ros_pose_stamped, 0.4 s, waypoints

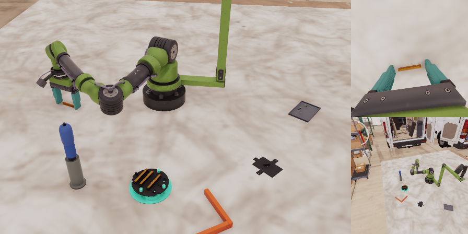R 98 -360 18, -1 1 -100, -31 -95 0, 78. Camera 1184 208 787, -80 -11 -59, -13 99 0
pose: {position: {x: 0.0983, y: -0.3599, z: 0.0185}, orientation: {x: -0.987, y: 0.159, z: 0.004, w: 0.002}}
gripper: {position: 0.0784}

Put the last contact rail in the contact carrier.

pose: {position: {x: 0.0982, y: -0.3599, z: 0.0189}, orientation: {x: -0.987, y: 0.158, z: 0.003, w: 0.001}}
gripper: {position: 0.0404}
